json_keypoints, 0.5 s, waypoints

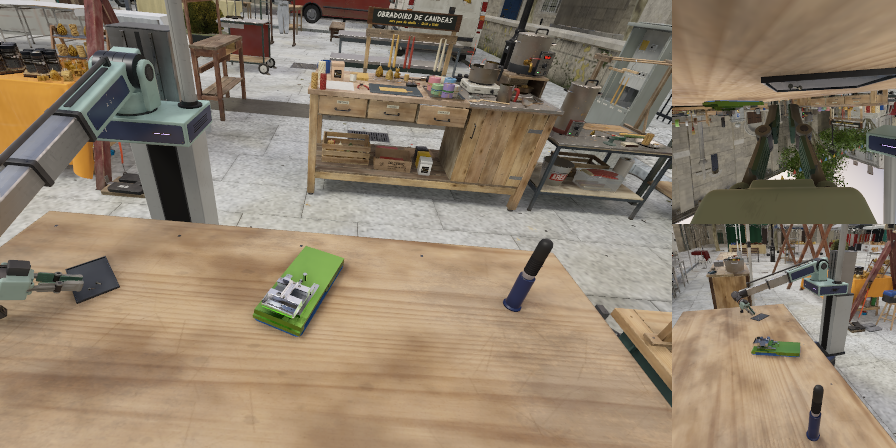R 699 117 48, -51 70 -50, -81 -59 1, 11. Base. Camera 1292 711 686, -82 4 -57, -1 100 8
{"arm": {"points": [760.4, 33.5, 107.8, 711.2, 126.6, 48.2, 686.0, 108.2, 48.4]}, "base": [0.0, 0.0, 0.000]}

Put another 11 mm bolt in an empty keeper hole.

{"arm": {"points": [760.9, -3.4, 93.3, 716.1, 94.0, 37.0, 689.9, 77.0, 37.3]}}
